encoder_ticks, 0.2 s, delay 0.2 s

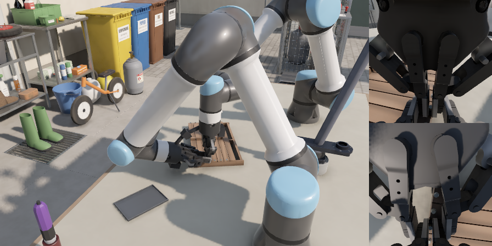R joints 49 29 100 130 91 15, 362 132 812, 2 1 -100, 56 -83 1, 4. L joints 0 31 112 77 54 15, 377 144 807, -74 -58 -34, -61 79 0, 31. Camera 72 1046 1454, 34 -82 -47, -93 -38 -2
2610,2376,3186,3530,3081,2223,4,2052,2396,3321,2923,2667,2217,31

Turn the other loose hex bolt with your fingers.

2611,2394,3198,3551,3079,2218,0,2053,2398,3319,2924,2667,2218,0
